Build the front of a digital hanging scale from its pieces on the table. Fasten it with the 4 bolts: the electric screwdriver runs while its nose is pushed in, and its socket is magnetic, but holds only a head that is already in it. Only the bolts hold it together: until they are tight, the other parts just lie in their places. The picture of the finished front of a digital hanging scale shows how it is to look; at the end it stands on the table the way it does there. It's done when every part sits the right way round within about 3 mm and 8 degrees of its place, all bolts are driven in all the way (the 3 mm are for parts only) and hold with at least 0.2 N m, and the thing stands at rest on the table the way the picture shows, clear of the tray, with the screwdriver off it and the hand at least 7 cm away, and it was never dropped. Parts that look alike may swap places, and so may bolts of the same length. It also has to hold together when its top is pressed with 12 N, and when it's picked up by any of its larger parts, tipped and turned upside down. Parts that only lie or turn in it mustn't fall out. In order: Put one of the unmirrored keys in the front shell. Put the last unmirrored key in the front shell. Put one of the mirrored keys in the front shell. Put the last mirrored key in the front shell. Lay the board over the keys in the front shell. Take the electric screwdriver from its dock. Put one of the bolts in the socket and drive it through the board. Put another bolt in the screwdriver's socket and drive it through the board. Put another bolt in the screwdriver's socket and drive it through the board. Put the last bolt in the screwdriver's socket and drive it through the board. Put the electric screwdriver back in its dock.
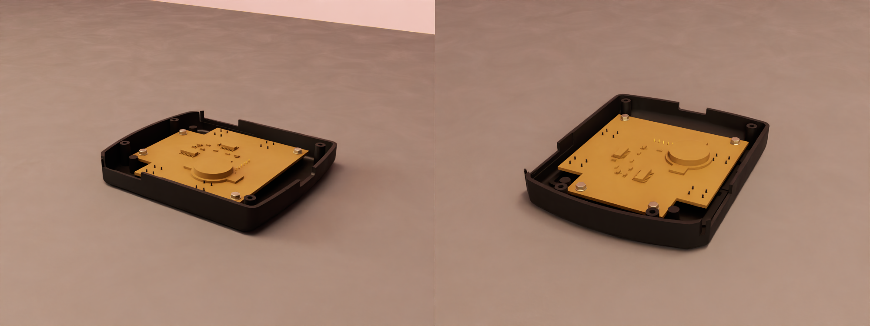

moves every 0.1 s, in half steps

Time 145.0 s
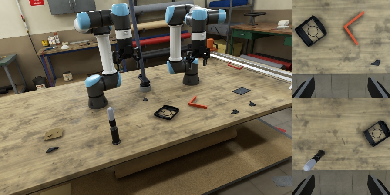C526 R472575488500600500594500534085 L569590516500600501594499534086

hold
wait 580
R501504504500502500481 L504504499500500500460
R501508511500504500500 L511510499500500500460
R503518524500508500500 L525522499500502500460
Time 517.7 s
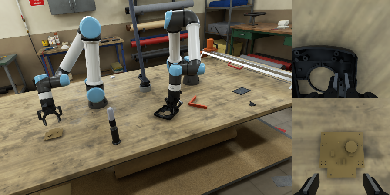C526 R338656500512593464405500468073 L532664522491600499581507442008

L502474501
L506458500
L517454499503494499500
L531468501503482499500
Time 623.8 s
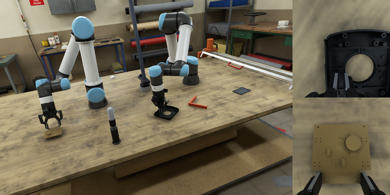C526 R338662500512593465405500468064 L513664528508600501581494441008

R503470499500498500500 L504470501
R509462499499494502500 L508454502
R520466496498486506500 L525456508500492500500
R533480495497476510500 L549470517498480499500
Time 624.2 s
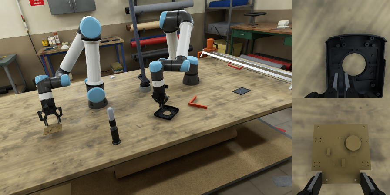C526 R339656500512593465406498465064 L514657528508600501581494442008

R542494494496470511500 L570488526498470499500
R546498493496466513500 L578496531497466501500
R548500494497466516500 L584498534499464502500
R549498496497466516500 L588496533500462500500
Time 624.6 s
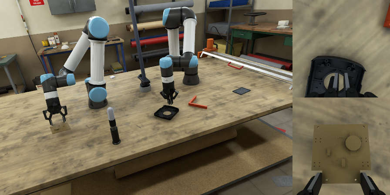C526 R350655498510593465419487442064 L532654535507600501594494465008

R550498494496466513500 L591496532498464499500
R549496492496466513500 L591494532498464499500
R549496492498466514500 L589494532498464499500
R550496493498466514500 L587496531498464499500
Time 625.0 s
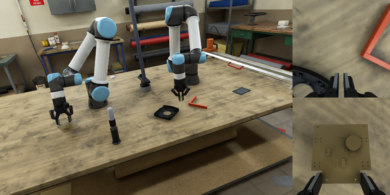C526 R360654497509594466439478424064 L551653542506600501600494492008

R550498493498466514500 L589498532500464500500
R549498492498466514500 L591496532500464500500
R549498492498464514500 L592496533500462500500
R549496492498464514500 L591498532498462499500
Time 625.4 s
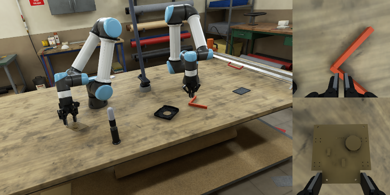C526 R371654495507594467464471411064 L571652549504600501598496520008

R549496492498466514500 L589498530499464497500
R548496494498466514500 L587496529501464498500
R548494494498466512500 L587494529500464500500
R550494493498464512500 L589494530500464500500
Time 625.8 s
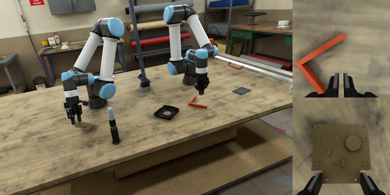C526 R380653494505594467488468406064 L587651555503600501590497543008

R549496492498464514500 L589496532500464500500
R547498491498466514500 L589500532501462498500
R546498493498466512500 L589500532501462498500
R547496496498466512500 L589496532500464500500
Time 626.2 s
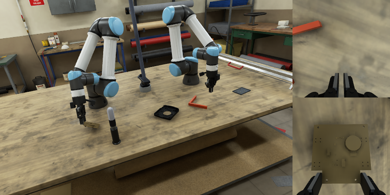C526 R391653492504594467516467407064 L606651562502600501575498566008

R547496496500466513500 L589494530500464500500
R548496494500464515500 L587494529500464500500
R547498496500464513500 L587494531501464498500
R549498496498466512500 L589492532501464498500
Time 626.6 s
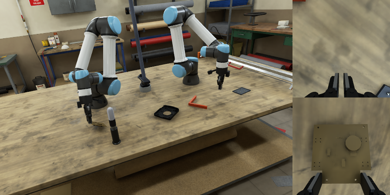C526 R401652491503595468544470415064 L625650568501600501555499584008

R549496496498466512500 L589492530500464500500
R551498497500464513500 L593496531500464500500
R551500499500464513500 L592496533500464500500
R550500501500466513500 L592496533500462500500
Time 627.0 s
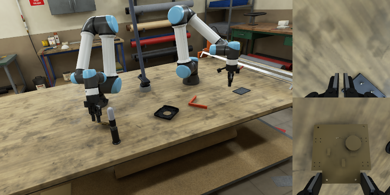C526 R413651491501595469570477432064 L647649576500600500527500596008

R549500503500466513500 L591496532501464498500
R549498503500464513500 L589498530503464499500
R549498503500464513500 L580500527502466501500
R549500505500466513500 L566506524500472500500
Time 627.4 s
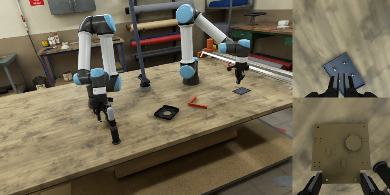C526 R424651491500595469587485453064 L665648583499600501500499600008

R549500505502466513500 L545512516501482498500
R551500505502464513500 L524516505501492498500
R550500507503464511500 L506516500
R550498507501464511500
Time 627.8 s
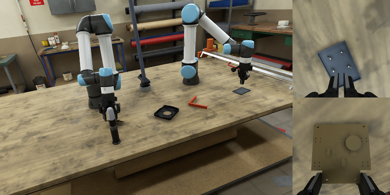C526 R435651492498595470597495478064 L671651585499600501491499600008

R538498505501472509500 L500502500
R518498503
R504500501
hold
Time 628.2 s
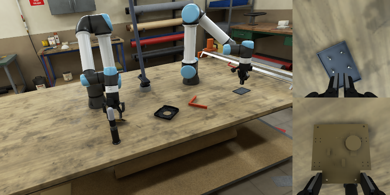C526 R440651493498595470599499490064 L671651585499600501491499600008

R500500500500500500500
hold
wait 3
R502500501499498502500
R515500505500486506500 L501498498
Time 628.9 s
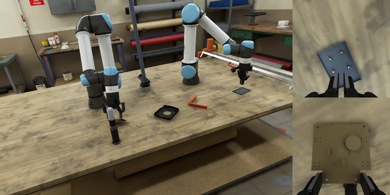C526 R440651493497595470600500492064 L671651585499600501492499600008

R535498509503472511500 L501496496
R547498510502466513500
R550498509503464511500
R549500511503464511500
